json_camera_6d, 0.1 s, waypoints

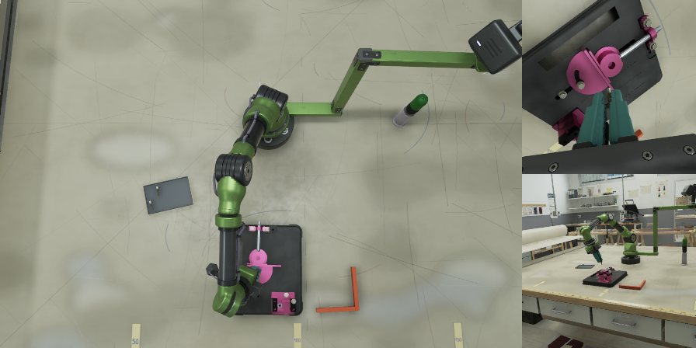R -18 283 1196, 29 -8 95, 32 -93 -18, 9. Camera 1364, 1 -18 -98
{"arm": {"position": [-0.018, 0.283, 1.196], "rotation": [-0.903, -0.357, 0.240, 0.321, -0.930, -0.177], "gripper": 0.009}}

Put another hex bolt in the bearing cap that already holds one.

{"arm": {"position": [0.032, 0.333, 1.188], "rotation": [-0.906, -0.155, 0.393, 0.161, -0.987, -0.018], "gripper": 0.000}}
